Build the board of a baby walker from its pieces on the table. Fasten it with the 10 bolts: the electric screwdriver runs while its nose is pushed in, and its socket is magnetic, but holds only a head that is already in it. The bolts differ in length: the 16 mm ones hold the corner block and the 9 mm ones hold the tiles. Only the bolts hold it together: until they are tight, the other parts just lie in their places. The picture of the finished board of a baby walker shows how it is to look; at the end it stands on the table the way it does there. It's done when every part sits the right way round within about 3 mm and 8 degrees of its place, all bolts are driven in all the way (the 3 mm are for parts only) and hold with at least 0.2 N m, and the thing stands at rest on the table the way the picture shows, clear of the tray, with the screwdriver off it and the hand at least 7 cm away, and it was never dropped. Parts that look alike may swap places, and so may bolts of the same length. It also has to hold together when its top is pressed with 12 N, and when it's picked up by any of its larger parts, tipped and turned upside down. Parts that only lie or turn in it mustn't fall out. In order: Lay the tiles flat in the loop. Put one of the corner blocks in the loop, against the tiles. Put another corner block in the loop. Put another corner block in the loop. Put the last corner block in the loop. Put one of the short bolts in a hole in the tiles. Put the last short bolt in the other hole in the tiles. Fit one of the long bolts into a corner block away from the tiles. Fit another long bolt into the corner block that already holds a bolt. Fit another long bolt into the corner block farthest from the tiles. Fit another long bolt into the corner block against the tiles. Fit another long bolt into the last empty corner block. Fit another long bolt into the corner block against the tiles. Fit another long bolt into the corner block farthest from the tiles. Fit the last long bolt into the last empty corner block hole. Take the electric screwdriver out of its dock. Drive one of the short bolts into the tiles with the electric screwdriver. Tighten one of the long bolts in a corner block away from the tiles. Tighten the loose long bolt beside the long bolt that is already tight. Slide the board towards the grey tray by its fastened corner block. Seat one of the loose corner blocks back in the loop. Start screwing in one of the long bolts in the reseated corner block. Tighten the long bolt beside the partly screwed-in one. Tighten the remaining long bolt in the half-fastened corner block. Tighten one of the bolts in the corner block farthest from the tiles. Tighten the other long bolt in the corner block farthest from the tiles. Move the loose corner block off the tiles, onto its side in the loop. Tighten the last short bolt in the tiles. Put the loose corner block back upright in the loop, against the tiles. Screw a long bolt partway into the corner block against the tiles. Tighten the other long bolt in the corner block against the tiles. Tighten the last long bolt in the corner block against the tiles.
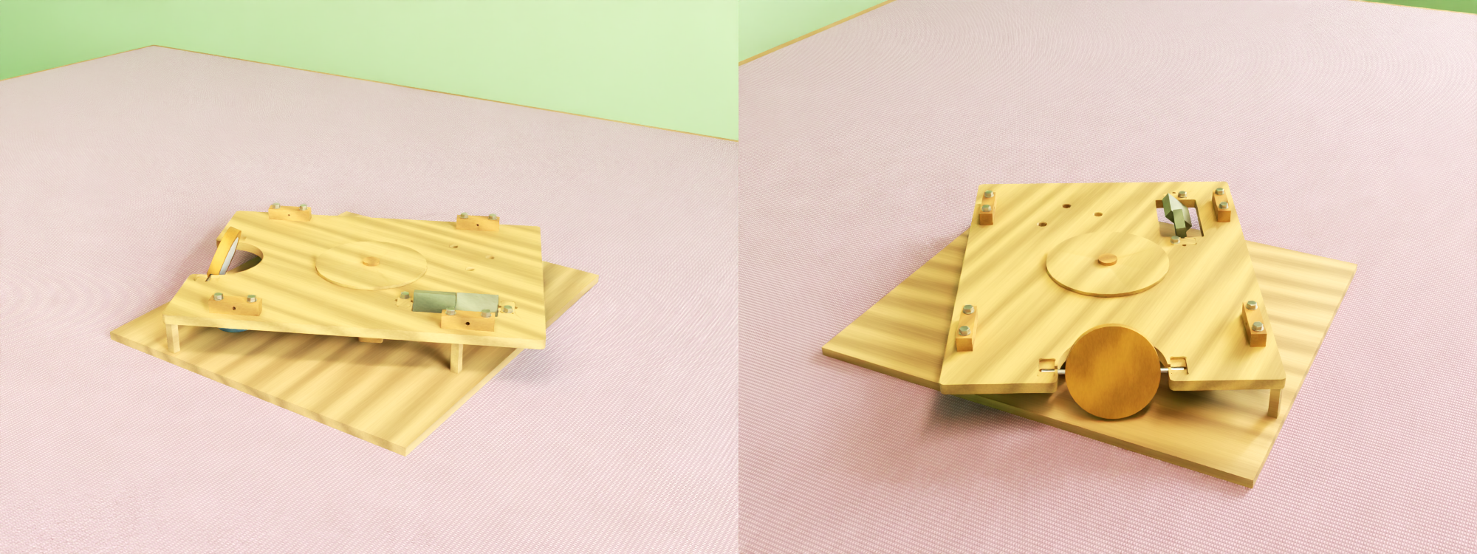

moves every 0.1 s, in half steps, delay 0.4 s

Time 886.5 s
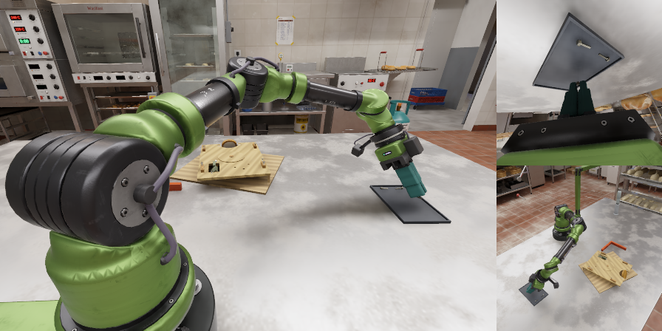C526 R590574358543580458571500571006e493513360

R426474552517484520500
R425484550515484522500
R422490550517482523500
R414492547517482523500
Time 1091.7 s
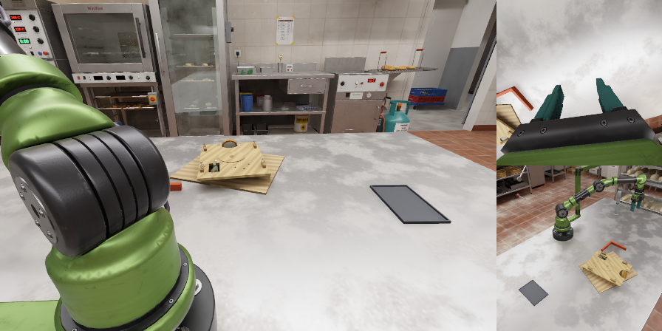C526 R346538376497600501401497512062e408488327

R466504434506436511500e525466490
R468506428508436512500
R473504429509436514500
R474504430509436517500
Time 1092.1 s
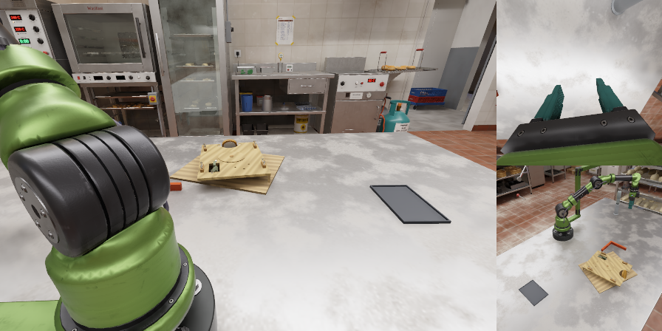C526 R338538363492600502407493464062e409483323

R477504430511438518500
R480506430512438519500
R480506430515438522500
R481508432514440523500
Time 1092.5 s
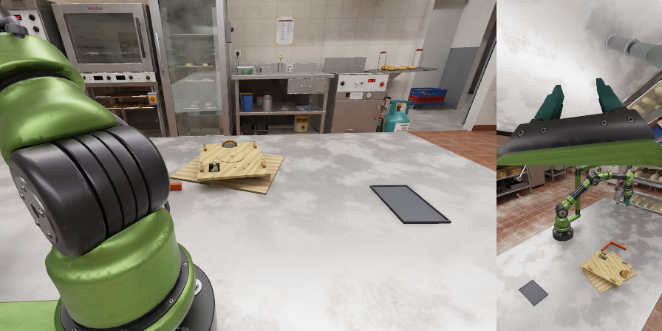C526 R332539348482598501435489424062e414476320

R486508436514444523500
R490508442514450521500
R494506456509462517500
R496504472506476511500
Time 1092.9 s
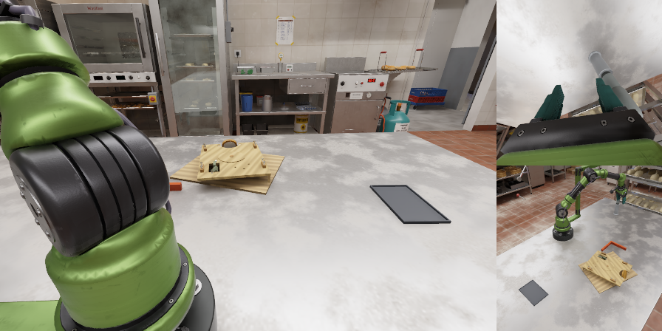C526 R327540333467594499478491403062e420470317

R497502486503488506500
hold
R500502500
R500502500500500500500
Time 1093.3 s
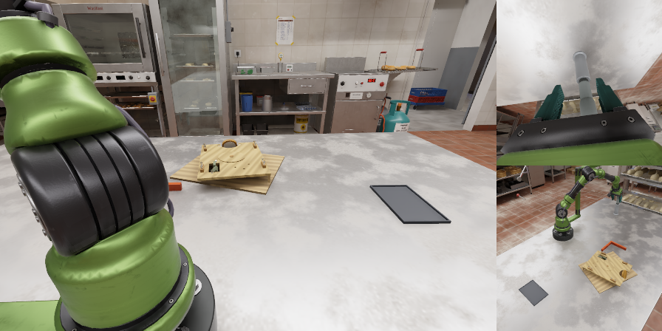C526 R325542322455589494511499401062e424466317

R500500500
hold
hold
R500500500
hold
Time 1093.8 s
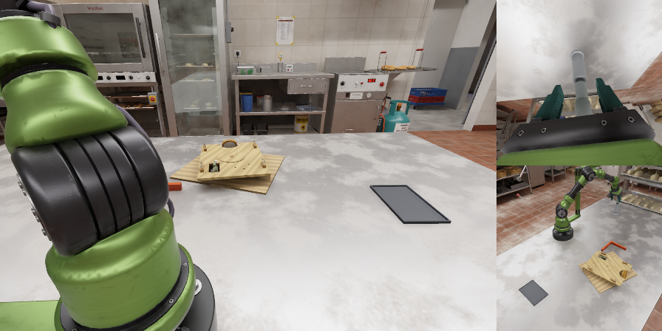C526 R325542321454588493515500401062e425466318

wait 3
R496500499
R489502498
R477502498
R466500499
R459498495
R455498496
R456500495
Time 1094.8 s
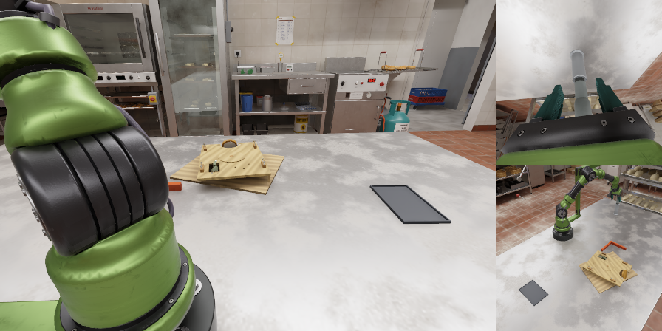C526 R324542321454588493515500401062e424467317

R459500495
R467500494
R479500497e483520506
R490500499
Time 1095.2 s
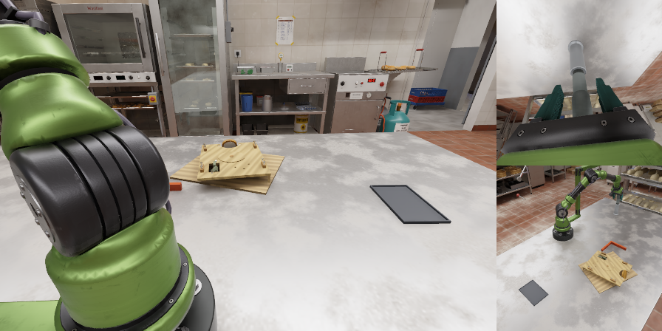C526 R316542320454588493515500401062e417472317

R496500502
hold
hold
hold
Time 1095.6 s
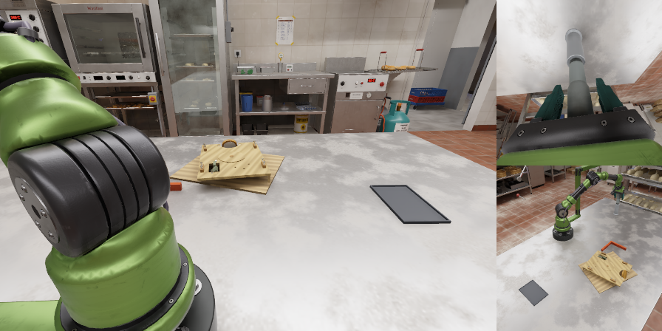C526 R309542319454588493515500401062e411477317

R500500500500500500460
R500500500500500500460
R500500500500500500460
hold
R500500500500500500462
hold
R500500500
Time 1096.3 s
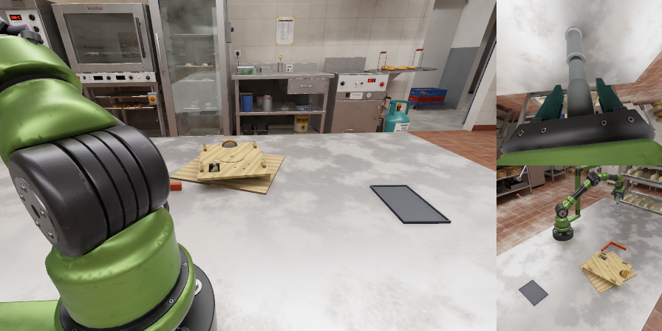C526 R308542319454588493515500401062e411477318

hold
hold
hold
hold
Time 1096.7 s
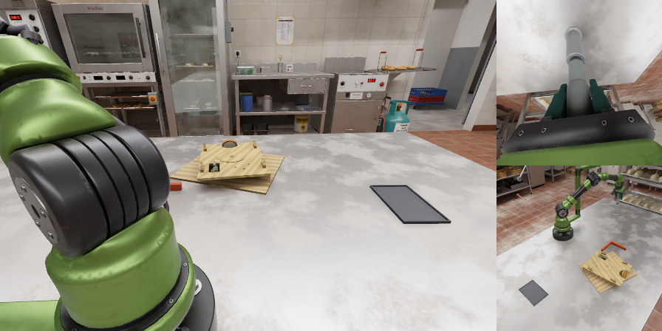C526 R308542319454588493515500401040e411477318

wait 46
R500498500
R500494500
R499486501
R499472501
R500458500
R501448499
R501440499e506496503
R500434497
R499428499
R500424494e495500493
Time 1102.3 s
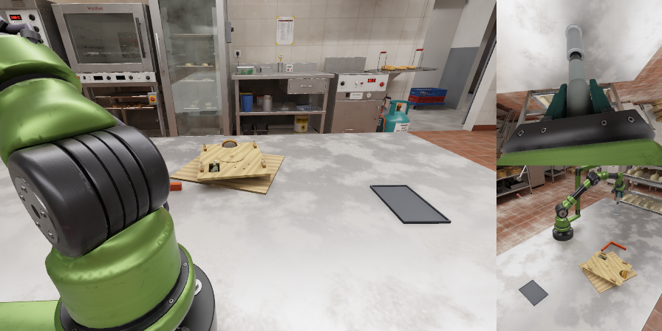C526 R308538319454588493515500401040e412477317

R505428507500502500500
R510442528500506500500
R518456549503510500500
R527468571504516498500
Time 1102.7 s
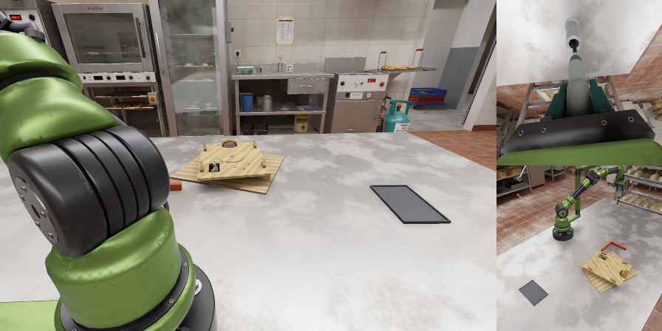C526 R308524319454588493515500401040e412476316

R534476585504520498500
R540484590504522498500
R545488590504522498500
R550490591503522497500
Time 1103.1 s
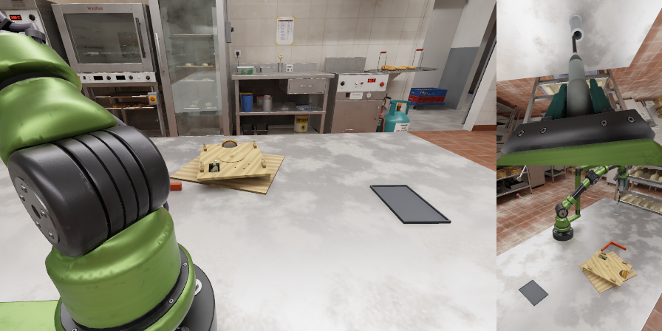C526 R310511324454589496511501401040e412475316

R552492588503522497500
R554492584503522497500
R556492581503524497500
R562494581503524497500
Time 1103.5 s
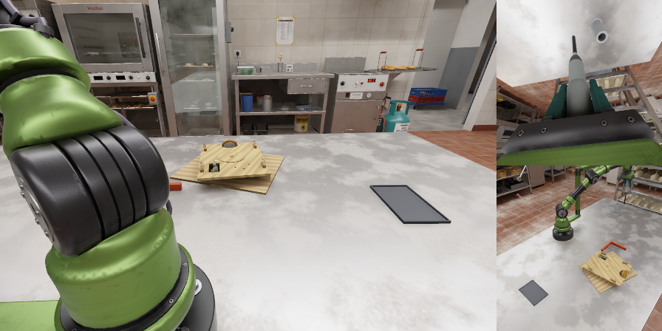C526 R318508342455589505496504400040e418472320

R568496580503524497500
R573494577501524499500
R574492573501524499500
R575494569501524499500
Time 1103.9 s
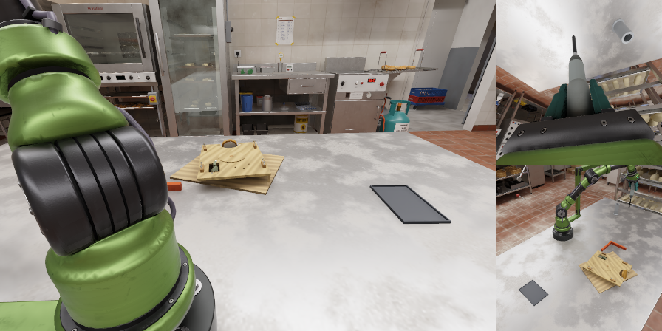C526 R329506361458590514479506402040e424470323

R577498564501524499500
R581496560501524499500
R586496557501524499500
R586496554500524500500
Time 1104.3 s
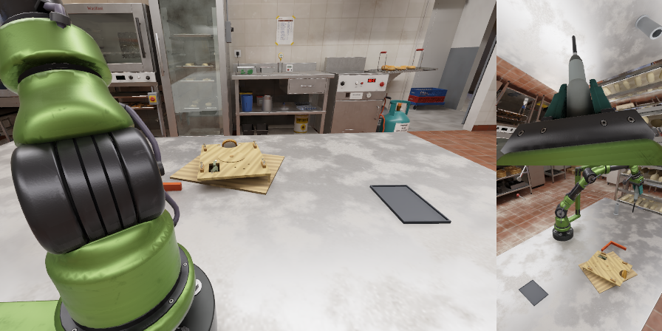C526 R344505378462590523462507408040e432466325

R586500554500524500500
R587502547500526500500
R588502540501526499500
R591502537501526499500
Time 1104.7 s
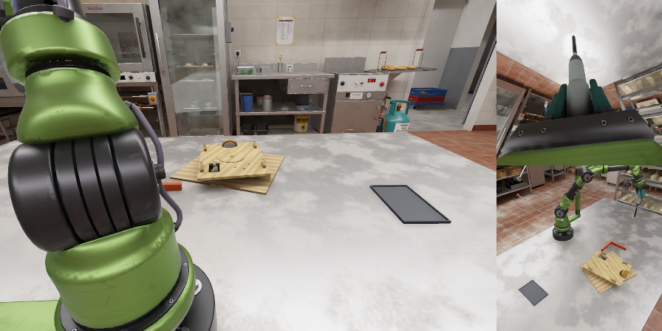C526 R361505391468590529447508416040e440463325

R594504537500524500500
R596502534499526501500
R596502531500526500500
R595506527500526500500
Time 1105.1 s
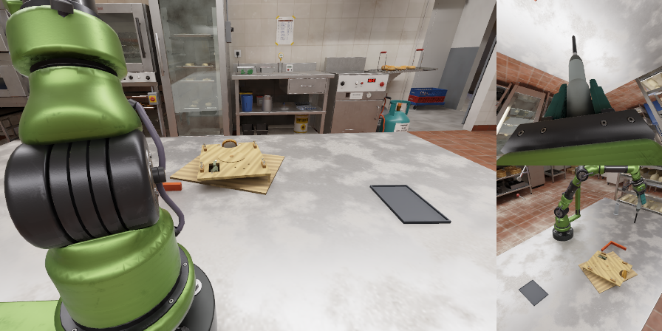C526 R380505401473590535432508427040e447460323

R595510524500526500500
R597512521499528501500
R600510518500528503500
R603514512500528503500
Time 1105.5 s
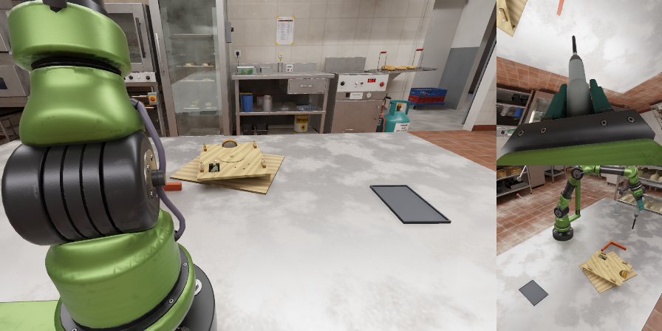C526 R398506408479590539421508440040e453457320

R602516504501526501500
R602518498500526503500
R597520494500528503500
R596526490500528503500
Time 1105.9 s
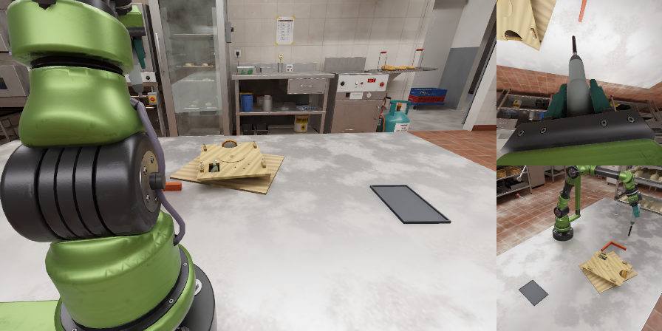C526 R421509413487589543409506459040e458455316

R593532484500528503500
R591538480500526503500
R584544479500524503500
R573548480500522503500
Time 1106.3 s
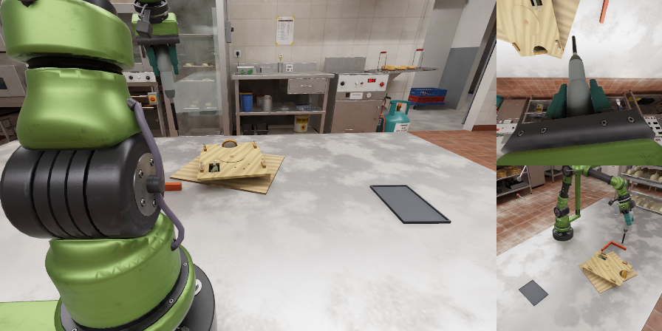C526 R442513414494589545403504478040e462454311

R557546482501518501500
R539534487500512500500
R522520493500508500500
hold
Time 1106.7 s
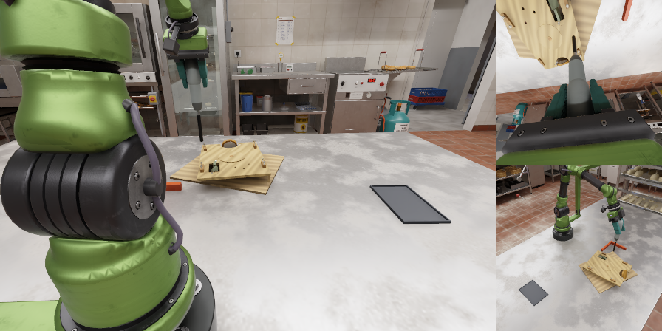C526 R462521410500589547400502497040e464452307

hold
hold
hold
hold
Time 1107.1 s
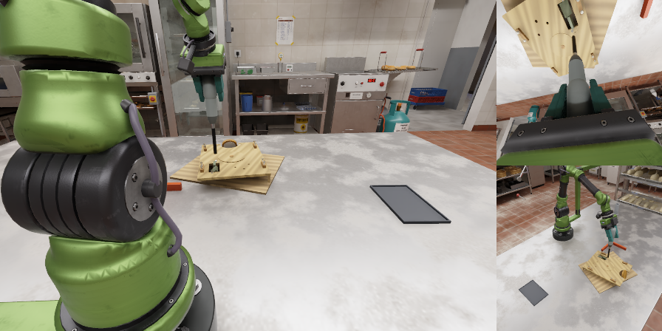C526 R471529407504588547400501507040e465452307

hold
hold
R500500500
hold
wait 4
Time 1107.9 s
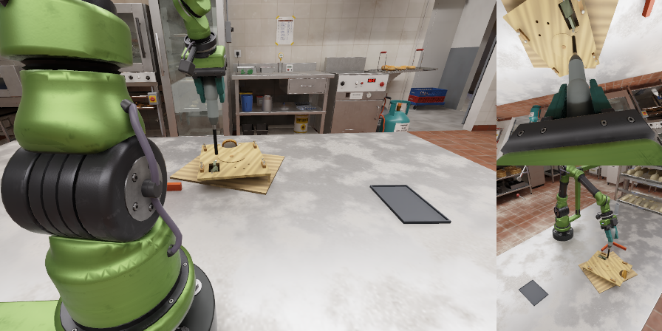C526 R471530407505588547400501508040e465452307

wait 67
R500500497
R500502494
R498506493
R498506493
R497506492
R498506493
R498508496
